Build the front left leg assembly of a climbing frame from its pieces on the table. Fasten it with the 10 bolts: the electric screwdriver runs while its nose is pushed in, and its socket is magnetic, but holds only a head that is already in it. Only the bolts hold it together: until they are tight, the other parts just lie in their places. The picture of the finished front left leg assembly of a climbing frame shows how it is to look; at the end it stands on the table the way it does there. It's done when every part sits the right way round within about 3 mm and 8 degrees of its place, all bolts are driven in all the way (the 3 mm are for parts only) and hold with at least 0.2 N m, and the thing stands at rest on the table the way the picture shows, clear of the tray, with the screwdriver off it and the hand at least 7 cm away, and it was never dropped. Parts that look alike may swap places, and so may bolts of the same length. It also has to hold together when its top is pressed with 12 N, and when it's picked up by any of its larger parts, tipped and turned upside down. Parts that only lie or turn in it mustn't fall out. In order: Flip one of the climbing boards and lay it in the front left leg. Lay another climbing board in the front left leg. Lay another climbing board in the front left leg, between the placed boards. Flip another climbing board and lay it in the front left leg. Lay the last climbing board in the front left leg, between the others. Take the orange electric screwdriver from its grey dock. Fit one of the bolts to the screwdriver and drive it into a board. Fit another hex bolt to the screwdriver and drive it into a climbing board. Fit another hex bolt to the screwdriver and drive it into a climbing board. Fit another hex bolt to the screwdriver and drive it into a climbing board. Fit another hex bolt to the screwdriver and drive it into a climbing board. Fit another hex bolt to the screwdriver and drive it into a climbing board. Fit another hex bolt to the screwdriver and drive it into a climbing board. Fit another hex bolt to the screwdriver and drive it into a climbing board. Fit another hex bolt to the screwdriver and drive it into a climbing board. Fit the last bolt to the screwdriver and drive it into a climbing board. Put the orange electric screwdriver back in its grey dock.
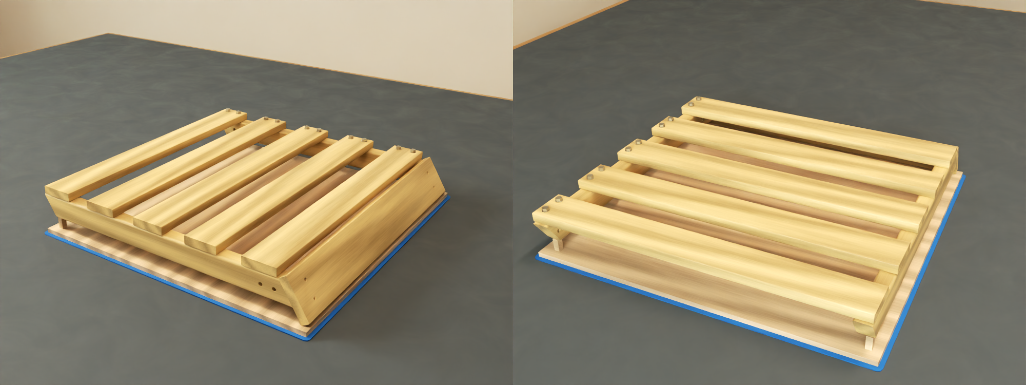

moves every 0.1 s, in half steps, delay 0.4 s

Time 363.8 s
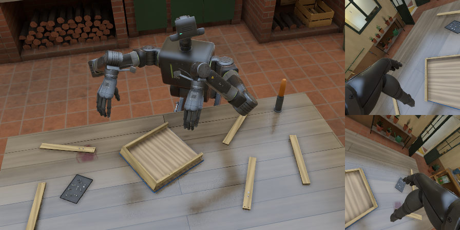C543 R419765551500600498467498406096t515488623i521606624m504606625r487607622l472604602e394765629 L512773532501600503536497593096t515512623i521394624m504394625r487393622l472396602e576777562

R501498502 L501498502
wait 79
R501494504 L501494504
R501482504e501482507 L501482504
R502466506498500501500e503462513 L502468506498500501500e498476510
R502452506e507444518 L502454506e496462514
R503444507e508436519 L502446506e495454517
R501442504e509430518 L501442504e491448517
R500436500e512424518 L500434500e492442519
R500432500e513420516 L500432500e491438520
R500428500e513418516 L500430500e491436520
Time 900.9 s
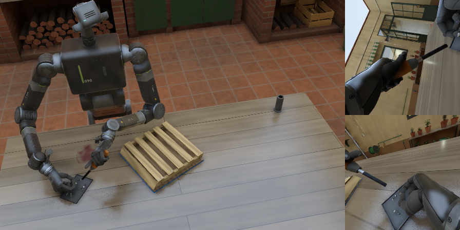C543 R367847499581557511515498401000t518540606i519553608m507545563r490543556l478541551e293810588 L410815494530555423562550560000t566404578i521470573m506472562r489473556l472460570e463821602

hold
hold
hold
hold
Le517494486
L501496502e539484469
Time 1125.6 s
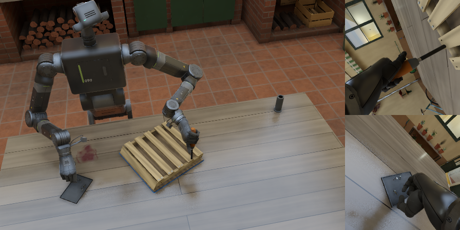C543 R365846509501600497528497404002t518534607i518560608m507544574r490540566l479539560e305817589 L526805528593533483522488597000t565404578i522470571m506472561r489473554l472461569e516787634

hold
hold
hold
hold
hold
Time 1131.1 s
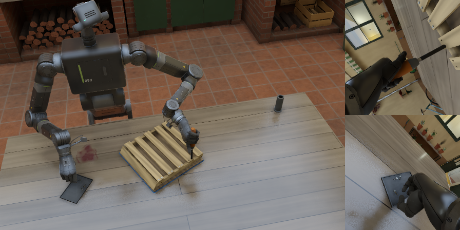C543 R365846509501600497528497404002t518534607i518560608m507544574r490540566l479539560e305817589 L526805528593533483522488597000t565404578i522470571m506472561r489473554l472461569e516787634

hold
hold
hold
hold
hold
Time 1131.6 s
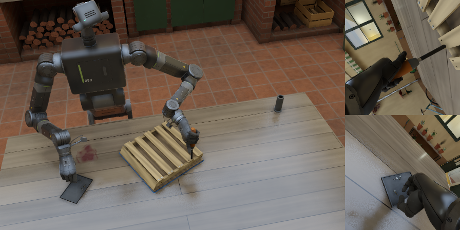C543 R365846509501600497528497404002t518534607i518560608m507544574r490540566l479539560e305817589 L526805528593533483522488597000t565404578i522470571m506472561r489473554l472461569e516787634

L500510500
L499506498
L499502498
L497496500
L497488500
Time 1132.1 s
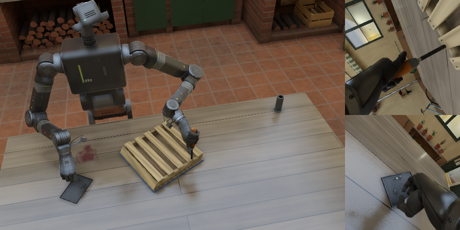C543 R365846509501600497528497404002t518534607i518560608m507544574r490540566l479539560e305817589 L526805528593533483522488597000t565404578i522470571m506472561r489473554l472461569e516787634

L497484497
L497476497
L496462498
L497462500
L499470498
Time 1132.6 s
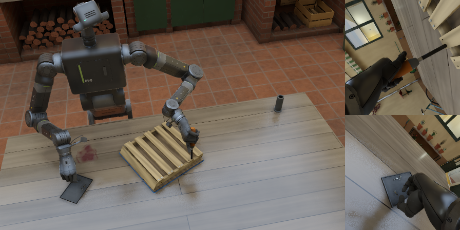C543 R365847509501600498528497404002t518534607i518560608m507544574r490540566l479539560e305817589 L526803528593533483522487597000t565404578i522470572m506472561r489473554l472461569e516787633

L499480498
hold
L497494500
hold
hold
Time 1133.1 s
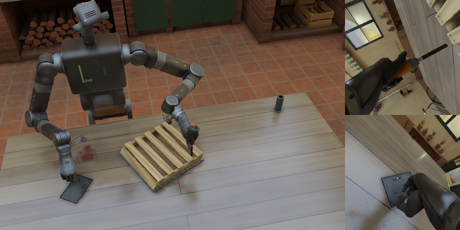C543 R365846509501600497528497404002t518534607i518560608m507544574r490540566l479539560e305817589 L526797528593532483522487597000t566404578i522470572m506472561r489473554l472461569e518784632

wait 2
B498500500
B489500500
B476500500
B462501500
B452501500
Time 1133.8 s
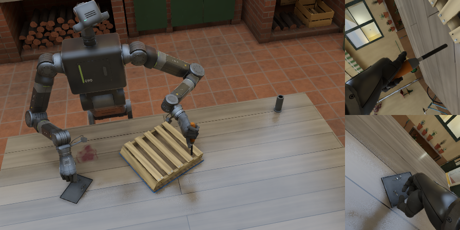C543 R365847509501600498528497404002t518534607i518560608m507544574r490540566l479539560e305817589 L526795528593532483522487597000t566404578i522470572m506472561r489473554l472461569e518784632

L498494510 B446501500
B444501500
B449501500
B456500500
B469500500
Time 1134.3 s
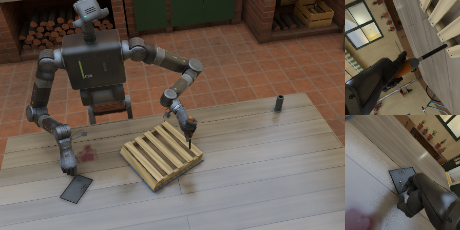C543 R363847523501600498528498404002t518534607i518560608m507544574r490540566l479539560e302817603 L524795541593532483522487597000t566404578i522470572m506472561r489473554l472461569e516783646

B483500500
hold
hold
hold
hold
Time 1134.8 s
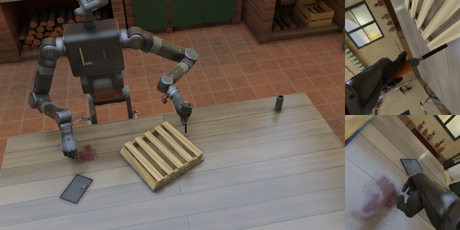C543 R359846548501600497528497404002t518534607i518560608m507544574r490540566l479539560e298817627 L519795567593532483522487597000t566404578i522470572m506472561r489473554l472461569e512784669

hold
hold
hold
hold
hold
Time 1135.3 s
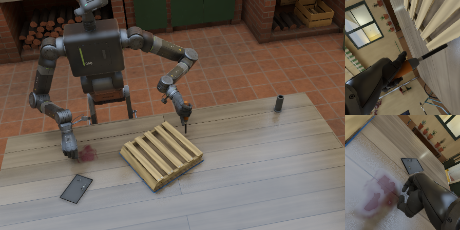C543 R359847547501600498528498404002t518534607i518560608m507544574r490540566l479539560e298817628 L520796566593532483522487597000t566404578i522470572m506472561r489473554l472461569e512784670

hold
hold
hold
hold
hold
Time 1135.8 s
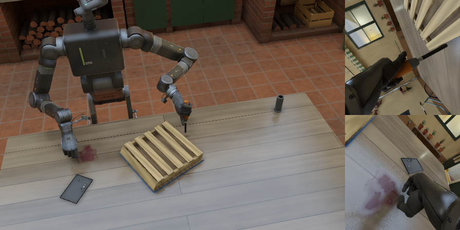C543 R359847548501600498528497404002t518534607i518560608m507544574r490540566l479539560e298817628 L519796567593532483522487597000t566404578i522470572m506472561r489473554l472461569e512784671

hold
L494498499501504502500
L486498501502512506500
L471500503503526510500
L454502506504544512500
L436502510504556512500
L420500513503560507500e514428550
L413498516498560501500
L412498522493556495500
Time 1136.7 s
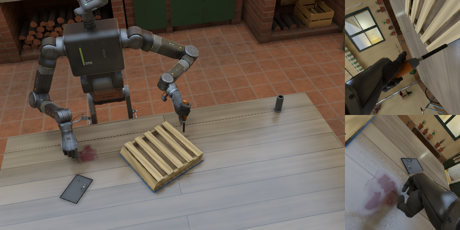C543 R359847548501600498528497404002t518534607i518560608m507544574r490540566l479539560e298817628 L517796567590535475531487594000t566404578i522470572m506472561r489473554l472461569e514779673

L418498522491550492500
L434508520492536493500
L457516514495522494500
L478518508497512497500
L493514501
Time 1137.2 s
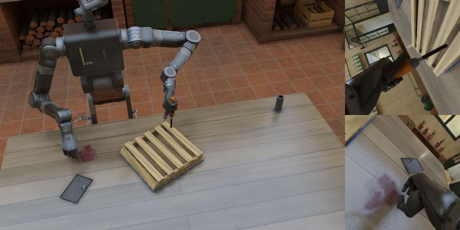C543 R358847548501600498528497404002t518534607i518560608m507544574r490540566l479539560e298817628 L496797569566537435573488567000t566404578i522470572m506472561r489473554l472461569e516765687

hold
hold
L497498497503500500500
hold
hold
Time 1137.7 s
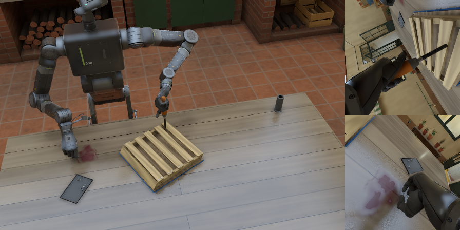C543 R358847548501600497528497404002t518534607i518560608m507544574r490540566l479539560e298817628 L485800572554531422584487553000t566404578i522470572m506472561r489473554l472461569e513768693

hold
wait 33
L497504500
L498512501
L500518500
L499520498
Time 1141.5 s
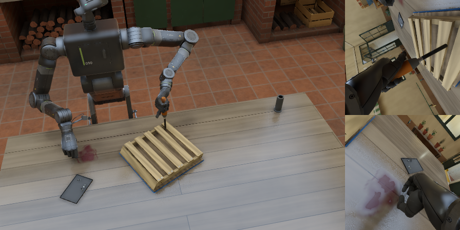C543 R359847548501600497528497404002t518534607i518560608m507544574r490540566l479539560e298817628 L485800572554532422584487553000t566404578i522470572m506472561r489473554l472461569e513768692

hold
hold
L495498497
L491498495
L491498495
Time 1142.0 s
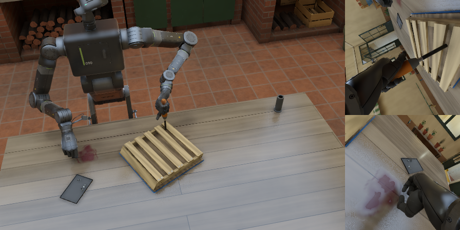C543 R359847548501600497528497404002t518534607i518560608m507544574r490540566l479539560e298817628 L486804572554532422584487553000t566404578i522470572m506472561r489473554l472461569e512771693

L492498493
L492498493
L492498493
L491498495
L491498495
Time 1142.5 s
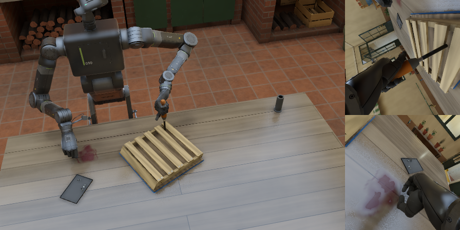C543 R359847548501600497528497404002t518534607i518560608m507544574r490540566l479539560e298817628 L485804572554532422584486553000t566404578i522470571m506472561r489473554l472461569e512772692

L493496495
hold
hold
L497498497
hold
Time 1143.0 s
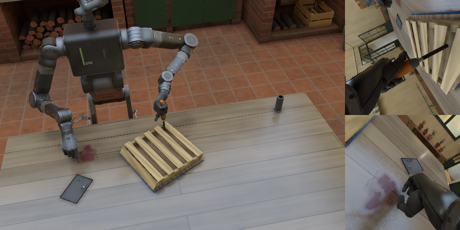C543 R359847548501600497528497404002t518534607i518560608m507544574r490540566l479539560e298817628 L483805571554532422584486553000t566405578i522470571m506472561r489473554l472461569e513772691

hold
hold
hold
hold
hold
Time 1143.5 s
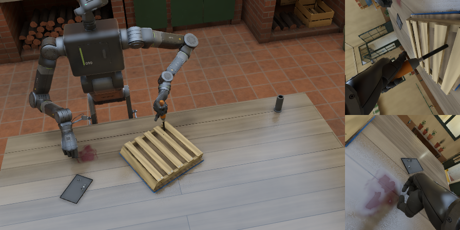C543 R359847548501600497528497404002t518534607i518560608m507544574r490540566l479539560e298817628 L483804571554532422584486552000t566404578i522470571m506472561r489473554l472461569e513772690

hold
hold
hold
hold
hold
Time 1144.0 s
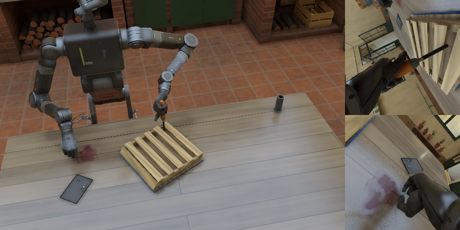C543 R359847548501600497528497404002t518534607i518560608m507544574r490540566l479539560e298817628 L483804571554532422584486553000t566404578i522470571m506472561r489473554l472461569e513772690

hold
hold
hold
hold
hold
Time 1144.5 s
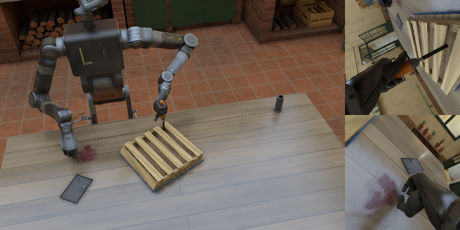C543 R359847548501600497528497404002t518534607i518560608m507544574r490540566l479539560e298817628 L483804571554532422584486553000t566404578i522470571m506472561r489473554l472461569e513772690

hold
hold
hold
hold
hold
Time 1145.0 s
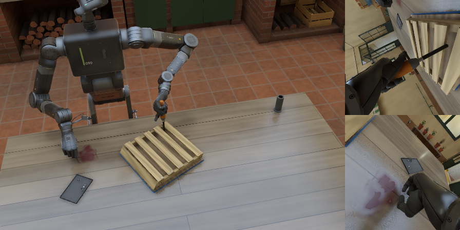C543 R359847548501600497528497404002t518534607i518560608m507544574r490540566l479539560e298817628 L483804571554532422584486553000t566404578i522470571m506472561r489473554l472461569e513772690

hold
hold
hold
hold
hold
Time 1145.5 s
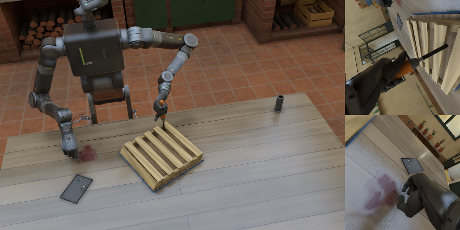C543 R359847548501600497528497404002t518534607i518560608m507544574r490540566l479539560e298817628 L483804571554532422584486553000t566404578i522470571m506472561r489473554l472461569e513772690

L496498495
hold
hold
L496496498
hold
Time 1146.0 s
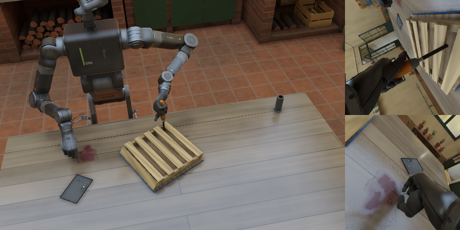C543 R359847548501600497528497404002t518534607i518560608m507544574r490540566l479539560e298817628 L483804571554532422584486553000t566404578i522470571m506472561r489473554l472461569e513772690

hold
L496498498
hold
hold
hold
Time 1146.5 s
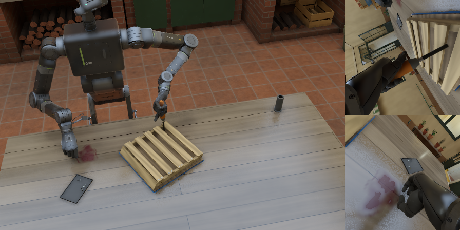C543 R359847548501600497528497404002t518534607i518560608m507544574r490540566l479539560e298817628 L483804570554532422584486553000t566404578i522470571m506472561r489473554l472461569e513772690

hold
hold
hold
hold
hold
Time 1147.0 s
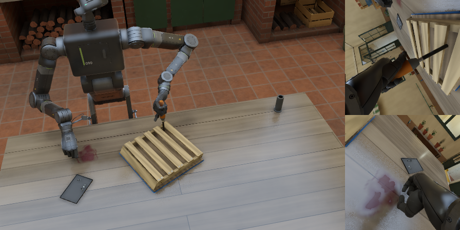C543 R359847548501600497528497404002t518534607i518560608m507544574r490540566l479539560e298817628 L483804570554532422584486553000t566404578i522470571m506472561r489473554l472461569e513773690

hold
hold
hold
hold
hold
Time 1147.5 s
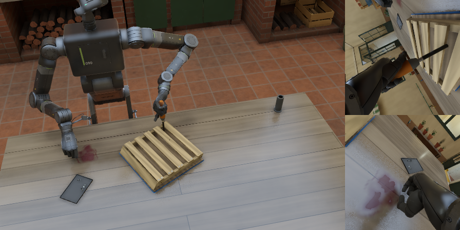C543 R359847548501600497528497404002t518534607i518560608m507544574r490540566l479539560e298817628 L483804570554532422584486553000t566404578i522470571m506472561r489473554l472461569e513773690

hold
hold
hold
hold
hold
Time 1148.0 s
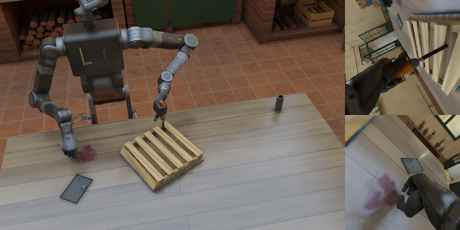C543 R359847548501600497528497404002t518534607i518560608m507544574r490540566l479539560e298817628 L483804570554532422584486553000t566404578i522470571m506472561r489473554l472461569e513773690

hold
hold
hold
L499498498
L500498500
